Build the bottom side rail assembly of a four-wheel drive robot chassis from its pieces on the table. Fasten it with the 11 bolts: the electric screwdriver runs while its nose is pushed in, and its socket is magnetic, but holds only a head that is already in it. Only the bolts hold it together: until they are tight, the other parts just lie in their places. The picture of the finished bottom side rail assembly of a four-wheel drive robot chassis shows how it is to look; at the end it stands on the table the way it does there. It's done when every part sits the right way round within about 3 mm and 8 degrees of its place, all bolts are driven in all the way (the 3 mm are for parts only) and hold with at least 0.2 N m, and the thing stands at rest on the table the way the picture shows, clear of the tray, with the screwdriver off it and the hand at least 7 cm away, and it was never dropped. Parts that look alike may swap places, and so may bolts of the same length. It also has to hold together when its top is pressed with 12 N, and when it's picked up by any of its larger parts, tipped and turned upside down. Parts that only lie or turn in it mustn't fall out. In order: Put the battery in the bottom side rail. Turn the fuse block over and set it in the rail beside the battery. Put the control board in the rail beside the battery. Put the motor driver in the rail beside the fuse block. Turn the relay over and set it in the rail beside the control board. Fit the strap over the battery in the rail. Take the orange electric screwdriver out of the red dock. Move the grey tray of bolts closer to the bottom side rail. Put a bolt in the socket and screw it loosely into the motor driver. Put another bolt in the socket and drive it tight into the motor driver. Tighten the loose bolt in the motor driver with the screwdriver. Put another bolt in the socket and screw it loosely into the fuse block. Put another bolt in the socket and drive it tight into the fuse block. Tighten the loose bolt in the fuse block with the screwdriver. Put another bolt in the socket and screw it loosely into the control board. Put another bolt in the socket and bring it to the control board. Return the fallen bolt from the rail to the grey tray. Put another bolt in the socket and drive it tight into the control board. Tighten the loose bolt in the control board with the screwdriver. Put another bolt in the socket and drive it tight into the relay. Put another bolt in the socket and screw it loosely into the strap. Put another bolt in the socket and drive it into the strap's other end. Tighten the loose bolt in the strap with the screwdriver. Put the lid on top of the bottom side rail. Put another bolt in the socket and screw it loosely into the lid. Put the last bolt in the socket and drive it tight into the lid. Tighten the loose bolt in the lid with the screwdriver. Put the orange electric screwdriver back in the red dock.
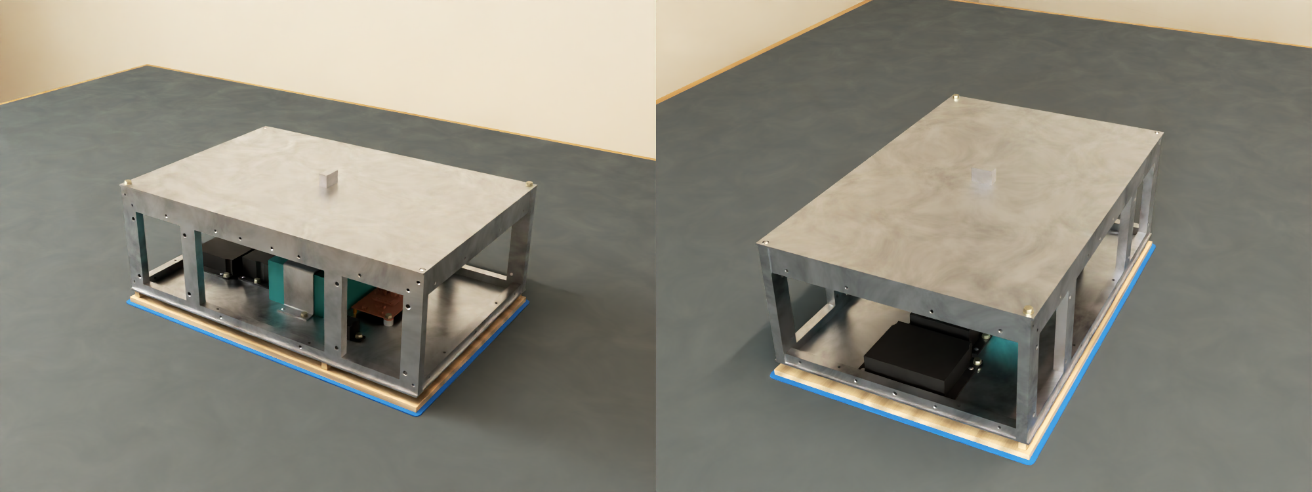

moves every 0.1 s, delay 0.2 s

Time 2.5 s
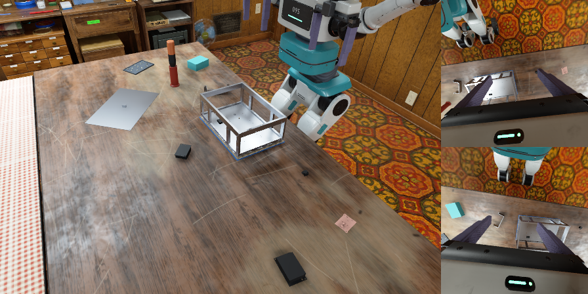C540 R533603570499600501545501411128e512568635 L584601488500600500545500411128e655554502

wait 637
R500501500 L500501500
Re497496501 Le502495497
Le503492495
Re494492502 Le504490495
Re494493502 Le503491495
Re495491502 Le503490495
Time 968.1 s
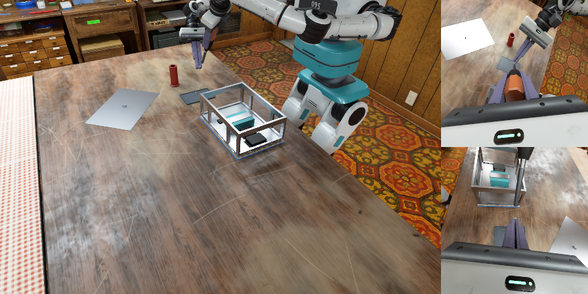C540 R474650568514573434405490470002e518596667 L485614546477585547555472579034e569578489

L495508507495518510500
L494510509494520512500
L495508507495515509500
L497504504497510506500
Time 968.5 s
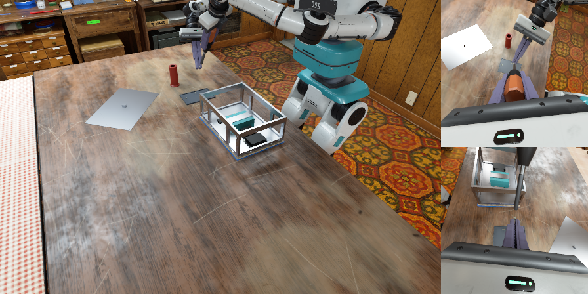C540 R474650568514574434405490470002e518596667 L483617549477585547573483567034e567580491

R500498500 L499501502
hold
hold
hold
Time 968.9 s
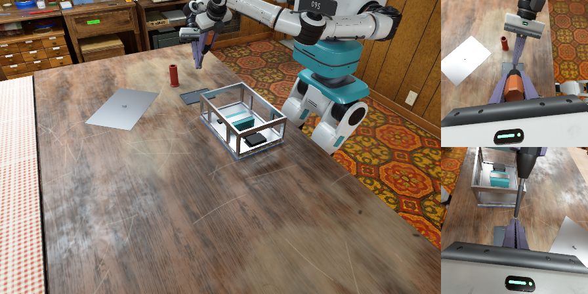C540 R474650568514573434405490470002e518596667 L482619550476585546581491557034e567581493

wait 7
L500500500
L500501501
L499501502501496498500
L499500501503489494500
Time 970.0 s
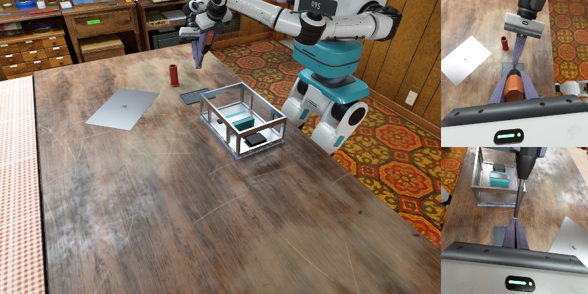C540 R474650568514573434405490470002e518596667 L482619550476585546581491558034e567581492

L499500500501496498500
L500500499496516509500
L501500500496514508500
L501499501502490495500
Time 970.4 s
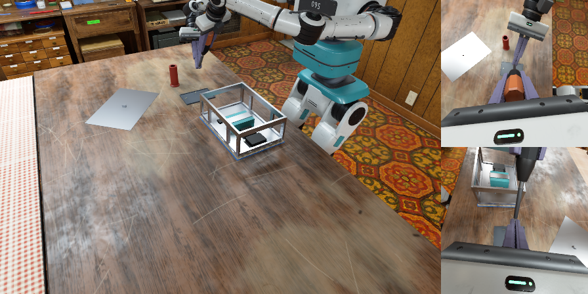C540 R474650568514573434405490470002e518596667 L482620551476585547579489560034e566581493

L501498502503487493500
L500498501497510505500
R500500500 L500499501497513507500
L499499500503491495500
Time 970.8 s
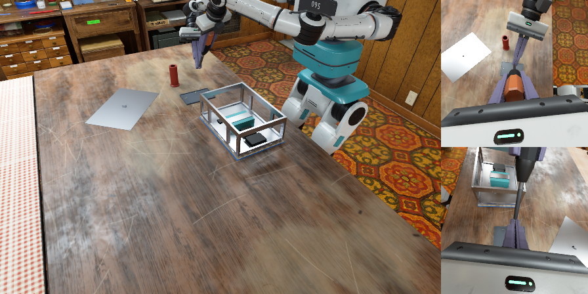C540 R474650568514573434405491470002e518596667 L482620551476586546582493556034e566581493

L499499500504488493500
L500499500498509506500
L501500500497512507500
L501499499503489494500
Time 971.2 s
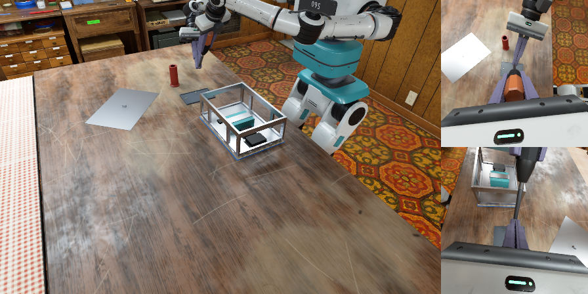C540 R474650568514574434405490470002e518596667 L482620551476585546583493556034e566581494

L500499500509469483500
L500498500511462480500
L500498500508473486500
L500498499502494497500
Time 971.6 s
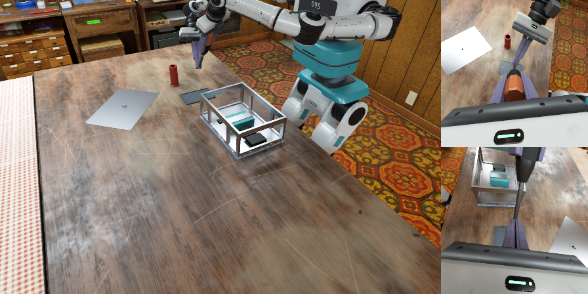C540 R474650568514574434405490470002e518596667 L482620551476585547556473578034e566581493

L500499499499506503500
L500499500499505503500
hold
hold
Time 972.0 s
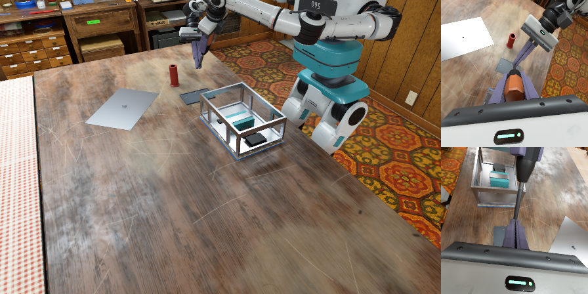C540 R474650568514573434405490470002e518596667 L482620551477585547554471579034e566581493

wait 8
R501501500500500500515
R501501500500500500508
hold
R500500500
hold
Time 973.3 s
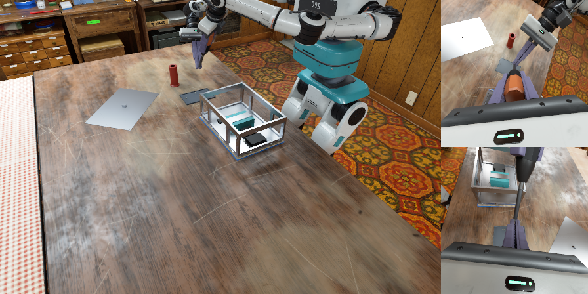C540 R474650568514573434405491470016e518596667 L482620551477585547554471579034e566581493

hold
hold
hold
hold
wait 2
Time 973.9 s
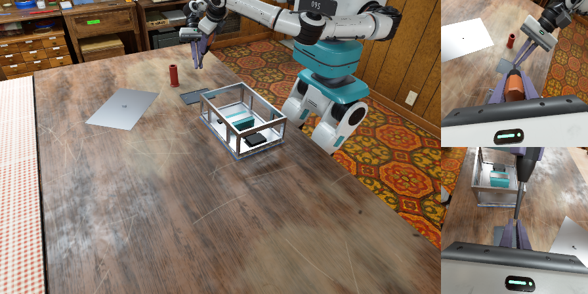C540 R474650568514573434405491470010e518596667 L482620551476585547554471579034e566581493

hold
hold
hold
hold
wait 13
